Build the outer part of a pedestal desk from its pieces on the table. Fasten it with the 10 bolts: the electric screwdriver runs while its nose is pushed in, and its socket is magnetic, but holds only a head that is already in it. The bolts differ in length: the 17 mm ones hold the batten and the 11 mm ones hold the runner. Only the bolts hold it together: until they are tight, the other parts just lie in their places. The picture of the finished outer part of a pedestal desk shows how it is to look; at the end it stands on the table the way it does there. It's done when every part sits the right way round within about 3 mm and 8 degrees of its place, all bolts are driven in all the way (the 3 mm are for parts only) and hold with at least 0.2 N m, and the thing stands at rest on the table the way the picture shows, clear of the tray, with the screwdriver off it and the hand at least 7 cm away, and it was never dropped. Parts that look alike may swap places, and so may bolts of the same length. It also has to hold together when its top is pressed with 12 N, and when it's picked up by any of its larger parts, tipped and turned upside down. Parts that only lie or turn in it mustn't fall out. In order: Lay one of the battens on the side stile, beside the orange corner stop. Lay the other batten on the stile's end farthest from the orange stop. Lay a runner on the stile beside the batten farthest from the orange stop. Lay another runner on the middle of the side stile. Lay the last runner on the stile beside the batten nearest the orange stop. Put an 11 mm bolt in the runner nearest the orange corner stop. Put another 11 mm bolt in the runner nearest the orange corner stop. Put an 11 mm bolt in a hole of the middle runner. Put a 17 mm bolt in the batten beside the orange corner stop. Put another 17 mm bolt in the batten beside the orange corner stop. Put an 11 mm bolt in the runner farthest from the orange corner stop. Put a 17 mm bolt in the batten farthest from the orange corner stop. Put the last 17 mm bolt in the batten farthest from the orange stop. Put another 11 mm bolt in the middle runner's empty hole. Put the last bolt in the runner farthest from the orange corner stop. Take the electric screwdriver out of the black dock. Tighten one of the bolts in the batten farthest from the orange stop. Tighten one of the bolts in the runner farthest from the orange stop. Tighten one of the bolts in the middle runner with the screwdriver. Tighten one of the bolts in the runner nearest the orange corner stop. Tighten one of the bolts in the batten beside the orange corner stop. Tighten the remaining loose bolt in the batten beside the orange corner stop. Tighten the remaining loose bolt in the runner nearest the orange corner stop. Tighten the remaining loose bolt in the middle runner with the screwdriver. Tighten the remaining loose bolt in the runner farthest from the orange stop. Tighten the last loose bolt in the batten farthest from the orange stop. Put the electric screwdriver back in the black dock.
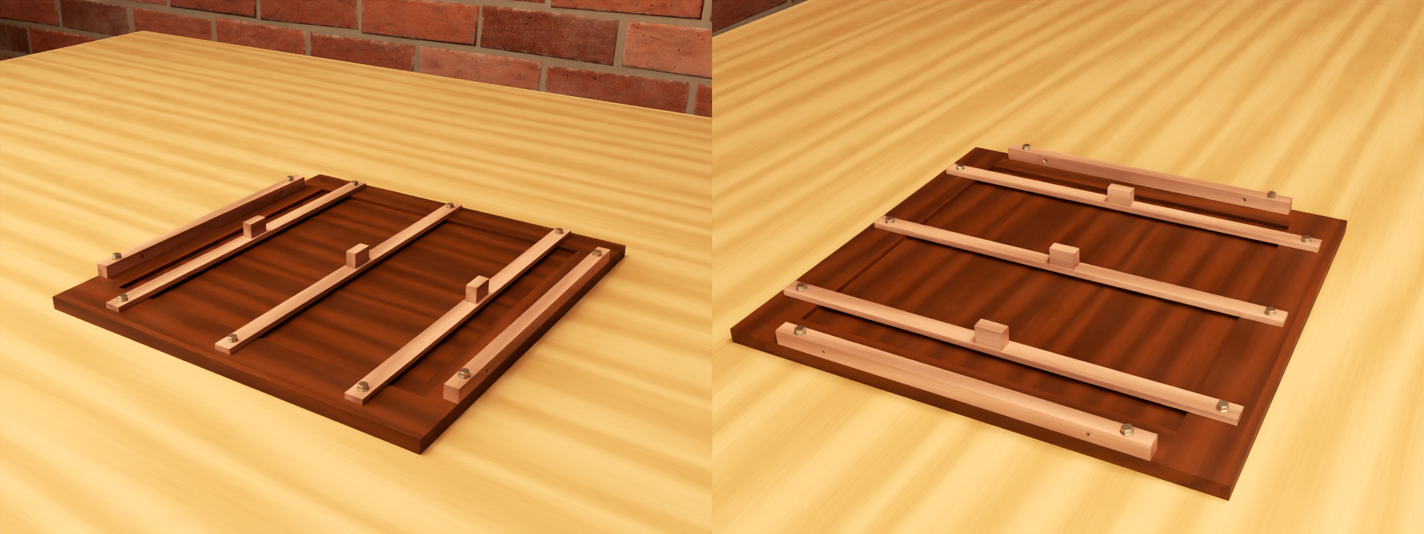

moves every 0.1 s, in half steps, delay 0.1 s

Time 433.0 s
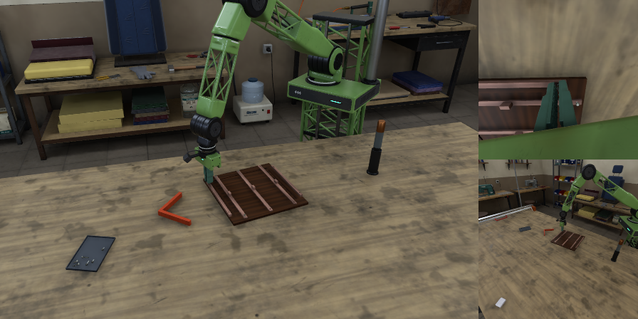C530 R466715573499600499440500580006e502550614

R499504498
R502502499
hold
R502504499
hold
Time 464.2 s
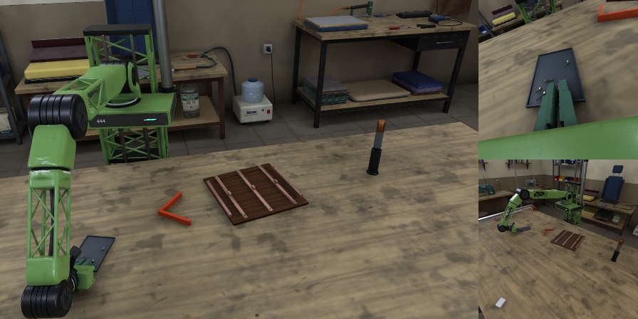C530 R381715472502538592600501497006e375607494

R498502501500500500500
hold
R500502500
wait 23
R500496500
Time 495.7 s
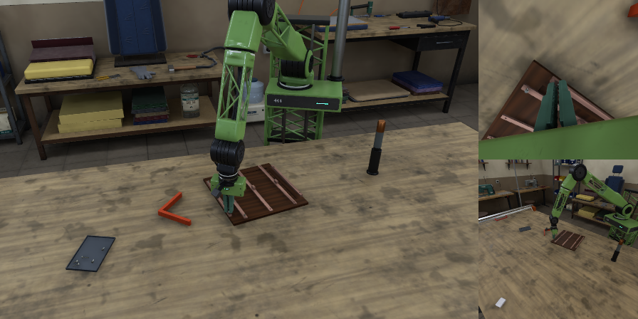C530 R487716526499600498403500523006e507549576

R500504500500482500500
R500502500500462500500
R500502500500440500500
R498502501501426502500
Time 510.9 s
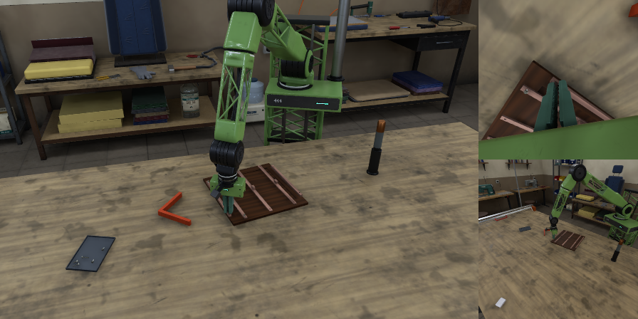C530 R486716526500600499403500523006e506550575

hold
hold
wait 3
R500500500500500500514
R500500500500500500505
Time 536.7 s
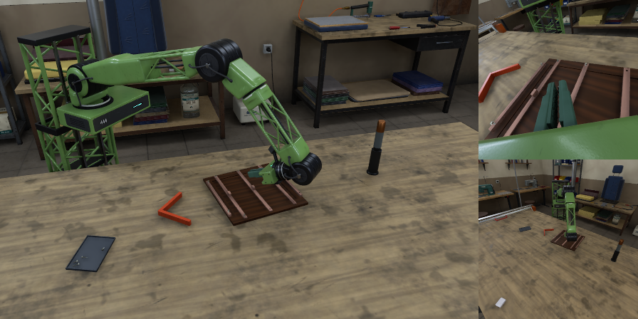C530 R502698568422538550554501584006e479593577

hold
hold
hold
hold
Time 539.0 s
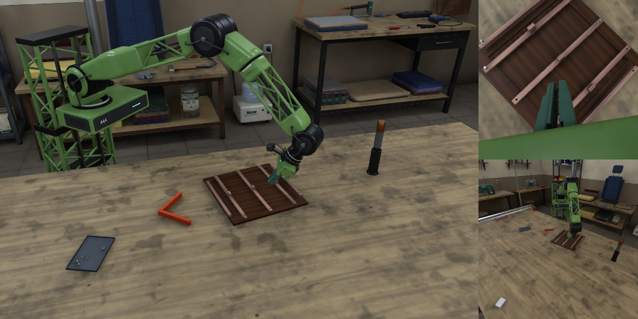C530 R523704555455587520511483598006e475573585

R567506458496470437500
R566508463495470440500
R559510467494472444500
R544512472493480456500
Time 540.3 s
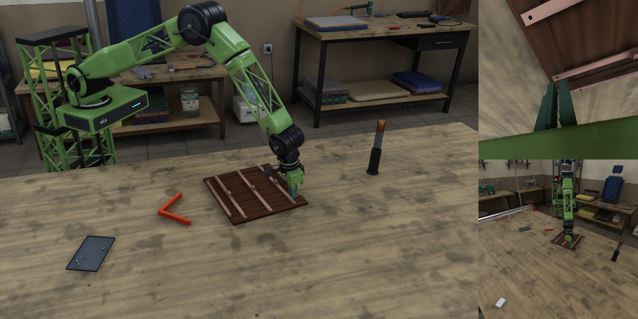C530 R545711542516598508468498595006e467564579

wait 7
R500502500
R500504500
R499508498
R497508500
R497510500
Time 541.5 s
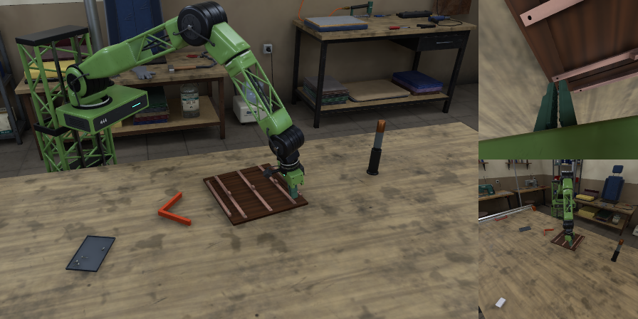C530 R545711542516598508468498595006e467564579

R496510498
R497510497
R497510500
R497510500
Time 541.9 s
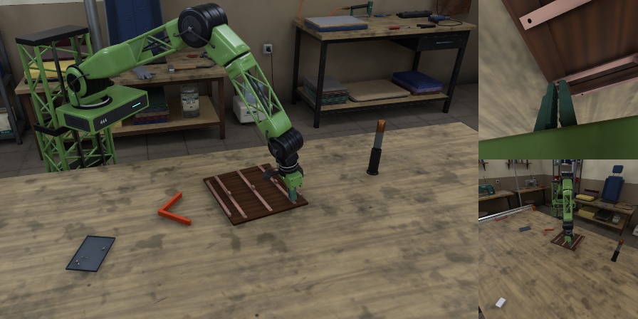C530 R544713542516598508468498595006e467565578

R499508498
R499506498
R500506500
R500506500
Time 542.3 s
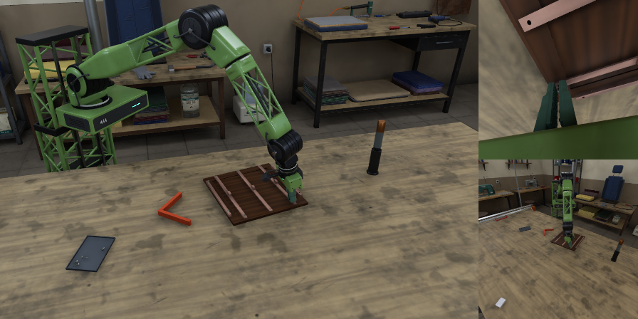C530 R544715542516598508468497595006e468567578

R500504500
R500504500
R500506500
R500508500
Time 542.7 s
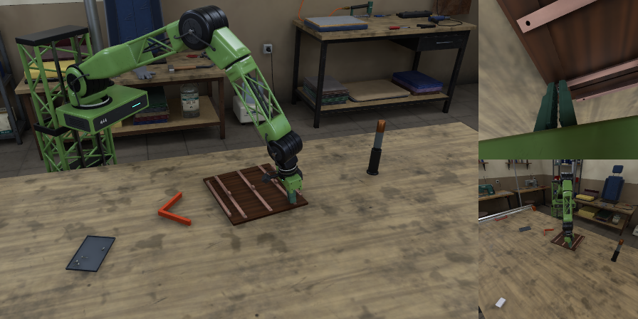C530 R544716542516598508468498595006e468567577

R500506500
hold
R500502500
hold
hold
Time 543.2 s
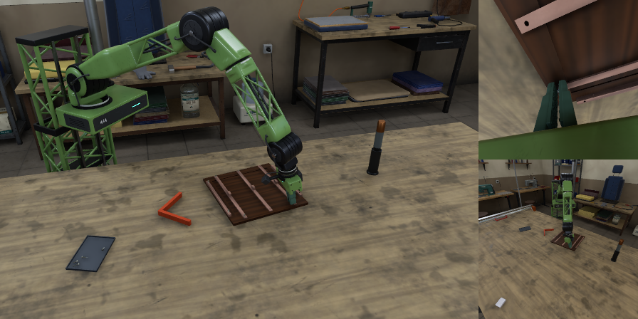C530 R544717542516598508468498595006e468568577

hold
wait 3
R502502499
hold
R503502500
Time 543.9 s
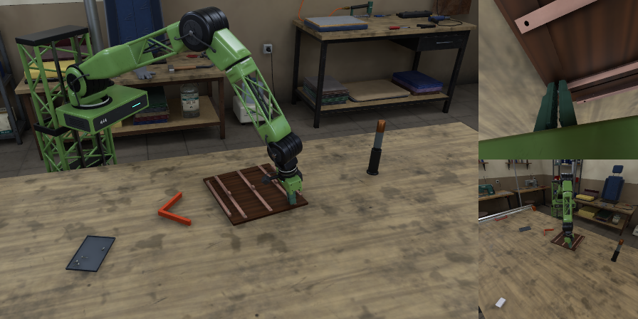C530 R544717542516598508468497595006e468568577

R503502503
R501502504
R498502501
R496504501500500500500
R497504500
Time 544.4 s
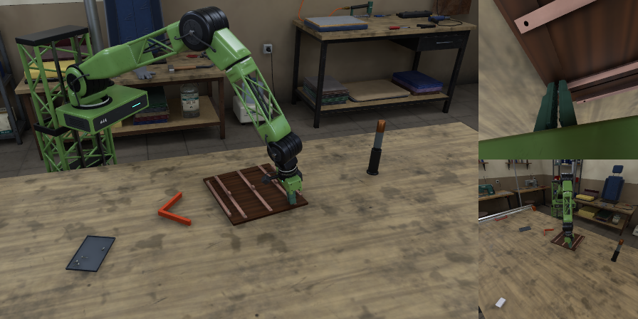C530 R544717542516598508469498595006e468568577

R499504498
hold
R502504499
hold
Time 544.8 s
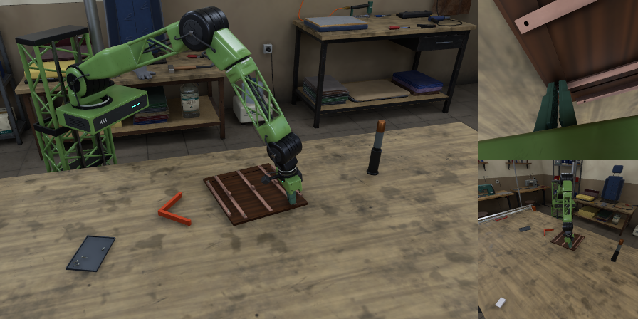C530 R544717542517598508468498595006e468568577

R503504500
R501504502
hold
R500504500
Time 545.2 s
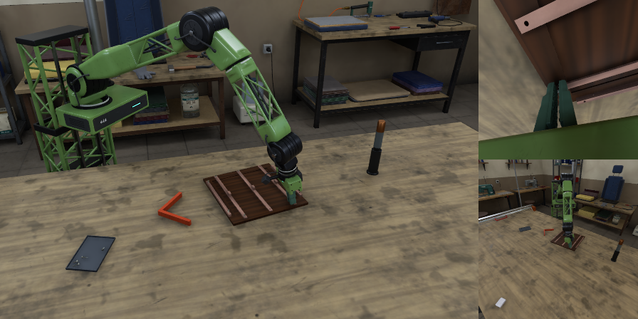C530 R544717542516598508469498595006e468568577

hold
hold
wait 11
R500504500498506501500
R500504500498516501500
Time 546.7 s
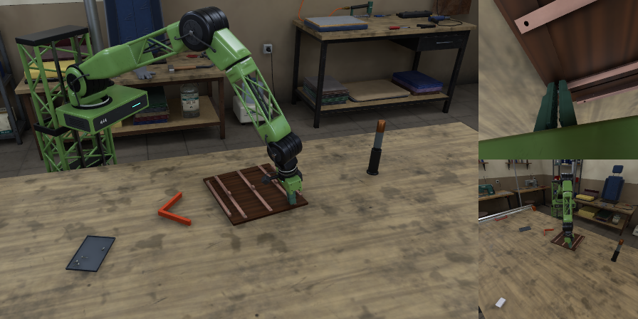C530 R544717542516598508469498595006e468568577

R501504502497530503500
R501504502498544504500
R501504504498554504500
R501504504500558503500
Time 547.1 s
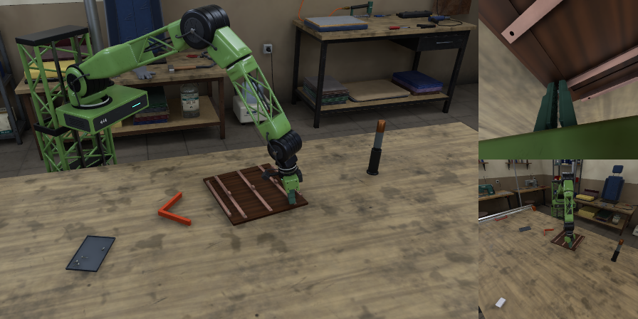C530 R544717542515599502494499600006e469567579

R501504504500558503500
R503504503501560502500
R503504503500562500500
R503504503502562499500
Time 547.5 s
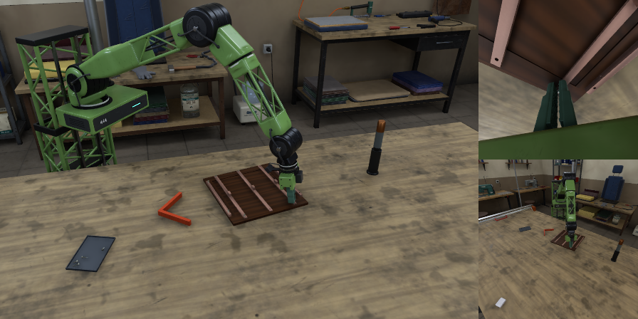C530 R544717542513599495537500593006e470566583

R503504503502562499500
R504504505503562500500
R504504505501564502500
R504504502500564500500
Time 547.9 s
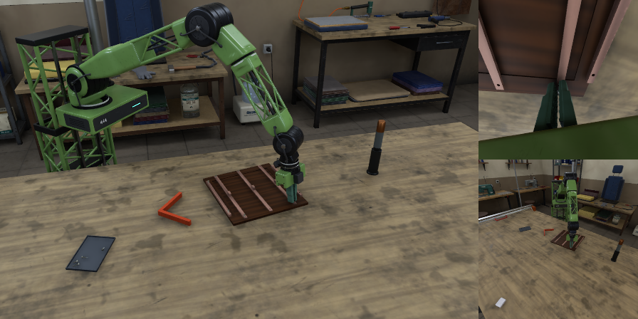C530 R544717542509599490575500566006e472566585

R504504502500566500500
R504504502502568499500
R504504502502570499500
R504504502502572499500
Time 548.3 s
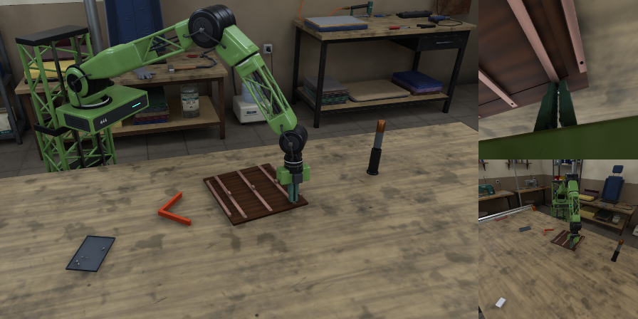C530 R544717543503599486597500523006e474568588

R506504500502574499500
R506504500502574499500
R506504500502574499500
R504504499500572497500
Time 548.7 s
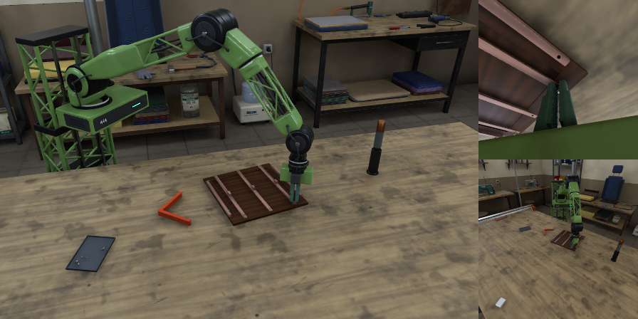C530 R545717543495599487595501469006e476571588

R506504498499572498500
R506504498497572500500
R506504498495574504500
R503504497495574504500
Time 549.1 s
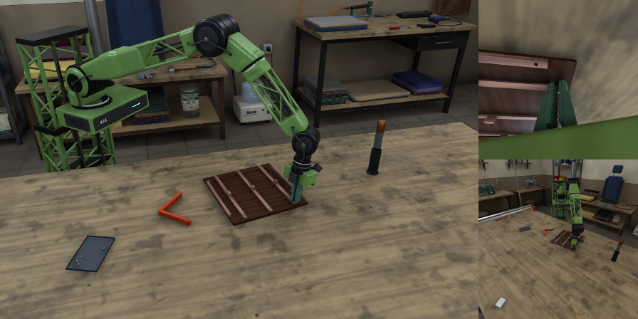C530 R545718543488599490566500425006e478575588

R503502497497572503500
R502500496497572500500
R502498496500574500500
R502498496500570500500
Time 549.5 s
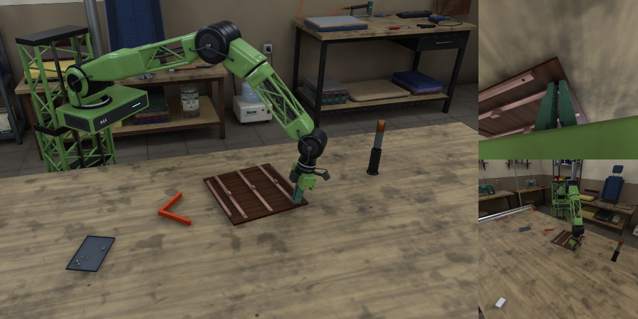C530 R546718542482598496517499402006e479581586

R500496497500562500500
R502496499500548500500
R502498499500532500500
R502498499500516500500
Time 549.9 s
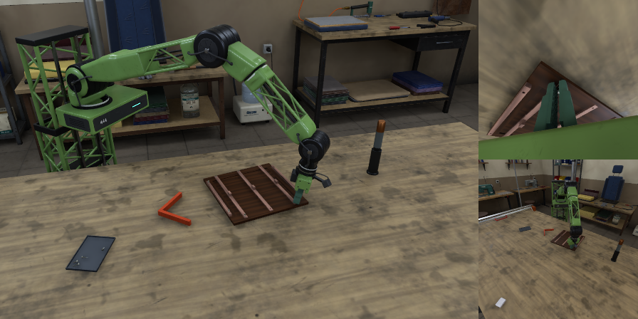C530 R546717542482598504476499403006e478583583

R500498500500506500500
hold
hold
hold
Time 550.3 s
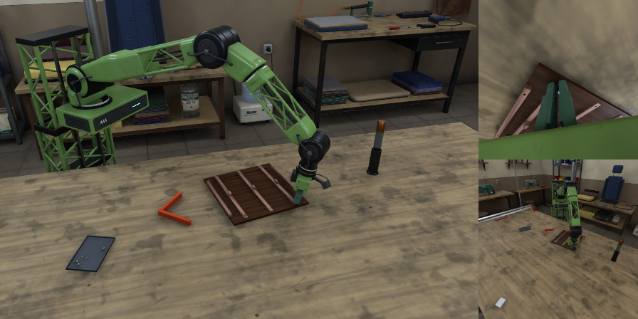C530 R546717542482598505471499404006e478584582

hold
R500498500
hold
hold
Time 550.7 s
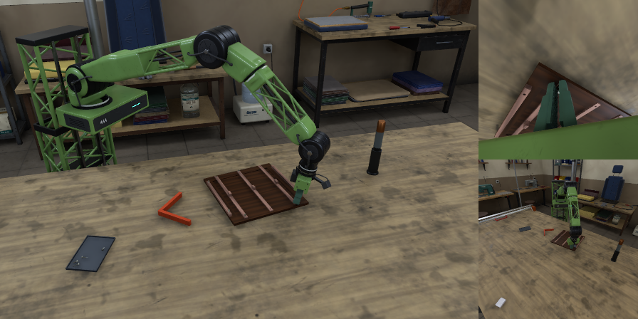C530 R546717542482598505472499404006e478584582

hold
hold
R500500500
R500502500
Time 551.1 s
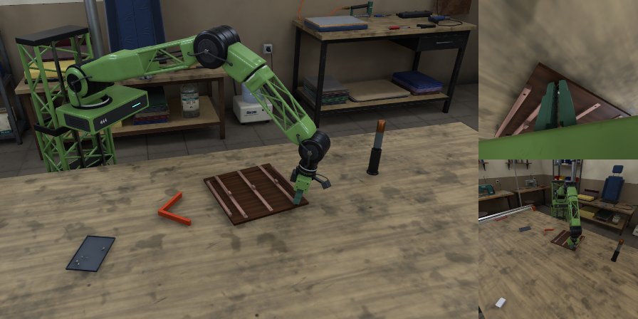C530 R546717542482598505472499404006e478584582

R500502500
R500502500
hold
hold
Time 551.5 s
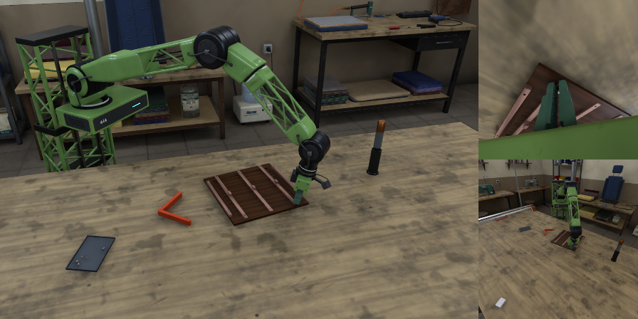C530 R546718542482598505472499404006e478584582

hold
hold
hold
hold
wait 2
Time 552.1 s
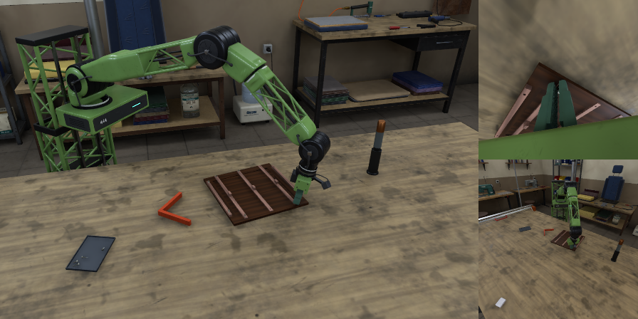C530 R546718542482598505472499404006e478584582

hold
hold
hold
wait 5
R500500500
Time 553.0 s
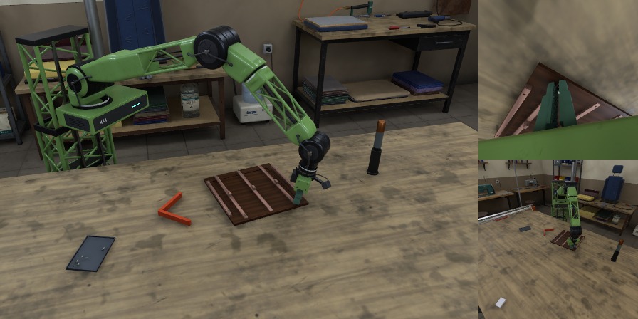C530 R546718542482598505472499404006e478584582

R500500500500500500514
R500500500500500500505
hold
hold
